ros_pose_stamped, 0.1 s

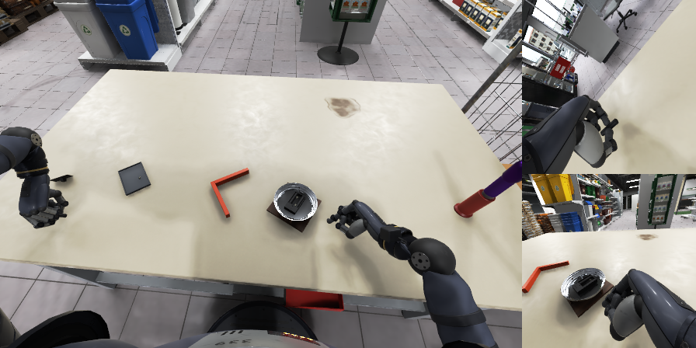R 393 -168 811, 11 68 -73, 99 -7 8, 0, tips 21 44 80, 17 47 124, 6 43 74, -10 40 66, -22 39 59. L 371 594 781, -1 -24 -97, 100 -4 0, 0, tips 18 -37 105, 18 -58 107, 7 -44 65, -10 -41 58, -21 -40 53. Base. Camera 124 5 1358, 60 4 -80, 7 -100 0
right_pose: {position: {x: 0.3925, y: -0.1682, z: 0.8108}, orientation: {x: -0.669, y: -0.646, z: -0.294, w: 0.222}}
right_gripper: {position: 0.0000}
right_thumb: {thumb_x: 0.0210, thumb_y: 0.0442, thumb_z: 0.0802}
right_index: {index_x: 0.0174, index_y: 0.0468, index_z: 0.1242}
right_middle: {middle_x: 0.0057, middle_y: 0.0432, middle_z: 0.0742}
right_ring: {ring_x: -0.0103, ring_y: 0.0403, ring_z: 0.0661}
right_little: {little_x: -0.0222, little_y: 0.0386, little_z: 0.0592}
left_pose: {position: {x: 0.3707, y: 0.5939, z: 0.7812}, orientation: {x: 0.715, y: 0.688, z: -0.088, w: 0.085}}
left_gripper: {position: 0.0000}
left_thumb: {thumb_x: 0.0176, thumb_y: -0.0371, thumb_z: 0.1053}
left_index: {index_x: 0.0184, index_y: -0.0583, index_z: 0.1070}
left_middle: {middle_x: 0.0066, middle_y: -0.0445, middle_z: 0.0646}
left_ring: {ring_x: -0.0102, ring_y: -0.0413, ring_z: 0.0580}
left_little: {little_x: -0.0215, little_y: -0.0404, little_z: 0.0527}
base: {forward: 0.0000, left: 0.0000, turn_left: 0.000}

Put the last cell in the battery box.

right_pose: {position: {x: 0.3927, y: -0.1684, z: 0.8107}, orientation: {x: -0.669, y: -0.646, z: -0.294, w: 0.222}}
right_thumb: {thumb_x: 0.0208, thumb_y: 0.0441, thumb_z: 0.0799}
right_index: {index_x: 0.0169, index_y: 0.0483, index_z: 0.1249}
right_middle: {middle_x: 0.0057, middle_y: 0.0432, middle_z: 0.0743}
right_ring: {ring_x: -0.0103, ring_y: 0.0403, ring_z: 0.0662}
right_little: {little_x: -0.0221, little_y: 0.0385, little_z: 0.0592}
left_pose: {position: {x: 0.3708, y: 0.5940, z: 0.7830}, orientation: {x: 0.715, y: 0.688, z: -0.089, w: 0.085}}
left_thumb: {thumb_x: 0.0177, thumb_y: -0.0393, thumb_z: 0.1041}
left_index: {index_x: 0.0185, index_y: -0.0560, index_z: 0.1058}
left_middle: {middle_x: 0.0066, middle_y: -0.0445, middle_z: 0.0652}
left_ring: {ring_x: -0.0104, ring_y: -0.0415, ring_z: 0.0578}
left_little: {little_x: -0.0212, little_y: -0.0407, little_z: 0.0523}
